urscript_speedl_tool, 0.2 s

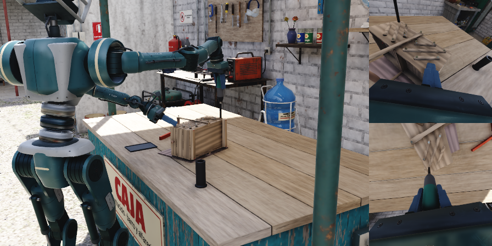R 167 278 1855, 14 99 10, -57 0 82, 32. L -62 431 1746, 86 47 -19, -22 1 -98, 0. Base. Camera 599, -1 24 97, 100 3 0

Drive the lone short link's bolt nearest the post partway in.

speedl(in_tool([-0.011, -0.001, -0.075, 0.00, 0.00, 0.00]), a=5) # right
rq_move(255) # right
speedl(in_tool([0.000, 0.000, 0.000, 0.00, 0.00, 0.00]), a=5) # left
rq_move(255) # left
set_base([0.000, 0.000, 0.00])
